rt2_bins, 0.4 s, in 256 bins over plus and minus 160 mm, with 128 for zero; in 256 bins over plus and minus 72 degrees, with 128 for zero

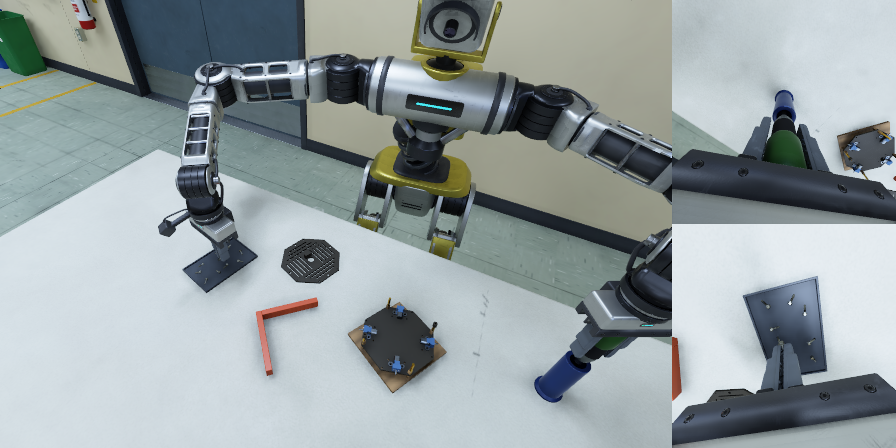R 412 -384 40, -3 5 -100, -38 -93 -4, 2. L 464 335 158, 0 0 -100, 35 -94 0, 36. Base. Camera 856 24 658, -70 -21 -68, -32 95 4

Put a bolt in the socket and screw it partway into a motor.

0 137 197 136 146 118 160 246 128 128 180 128 128 128 194 128 128 128
